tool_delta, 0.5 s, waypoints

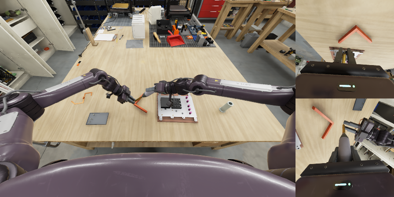R 14 479 394, -75 56 35, -66 -67 -34, 36. L -103 586 385, 55 83 0, -1 0 100, 15. Base. Head 0 55. Camera 706, 0 82 57, 100 0 0

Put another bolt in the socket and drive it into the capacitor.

R497484467520506490464 L528492462500507506494 B500500500
